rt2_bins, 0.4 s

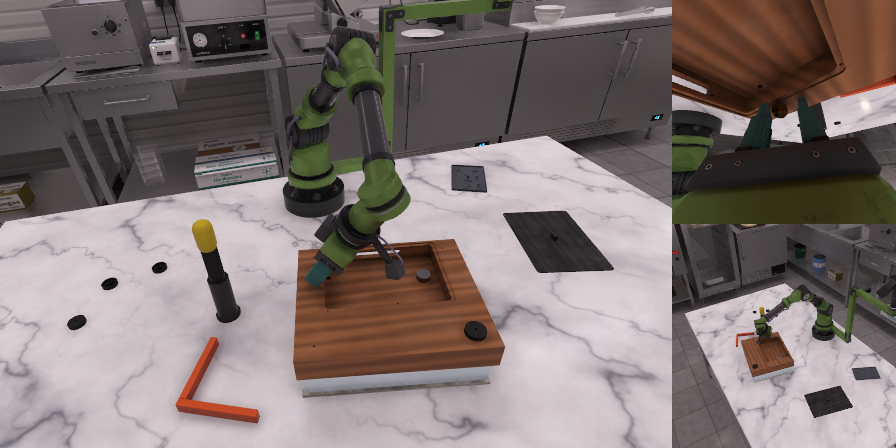R 418 -58 119, -36 -40 -84, 78 -63 -4, 38. Camera 941 -127 592, -80 16 -58, 23 97 -5

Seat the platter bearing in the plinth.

0 127 128 131 151 138 165 152
